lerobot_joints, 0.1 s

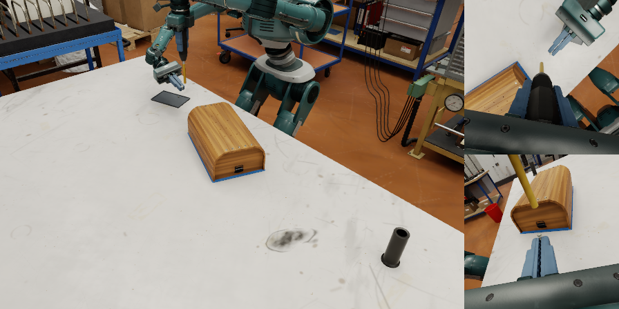R joints 42 53 -62 96 -46 50 -79, 440 -100 882, 2 95 -32, 99 -6 -12, 2. L joints 110 3 -93 76 -70 93 6, 450 -54 1069, 0 0 -100, -92 -40 0, 31. Torso joints 375. Base. Camera 1225 1058 1586, -54 -59 -60, -74 67 1
{"right_j1.pos": 41.9, "right_j2.pos": 52.7, "right_j3.pos": -61.5, "right_j4.pos": 95.6, "right_j5.pos": -45.7, "right_j6.pos": 50.3, "right_j7.pos": -78.6, "right_grip.pos": 2, "left_j1.pos": 109.9, "left_j2.pos": 3.3, "left_j3.pos": -93.1, "left_j4.pos": 76.0, "left_j5.pos": -70.1, "left_j6.pos": 92.9, "left_j7.pos": 6.4, "left_grip.pos": 28, "t1.pos": 374.7, "forward.pos": 0.0, "left.pos": 0.0, "turn_left.pos": 0.0}

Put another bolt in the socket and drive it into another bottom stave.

{"right_j1.pos": 38.6, "right_j2.pos": 47.9, "right_j3.pos": -57.1, "right_j4.pos": 91.8, "right_j5.pos": -41.2, "right_j6.pos": 52.5, "right_j7.pos": -89.1, "right_grip.pos": 3, "left_j1.pos": 110.0, "left_j2.pos": 3.4, "left_j3.pos": -93.1, "left_j4.pos": 76.1, "left_j5.pos": -70.1, "left_j6.pos": 92.8, "left_j7.pos": 6.5, "left_grip.pos": 0, "t1.pos": 374.8, "forward.pos": 0.0, "left.pos": 0.2, "turn_left.pos": 0.0}
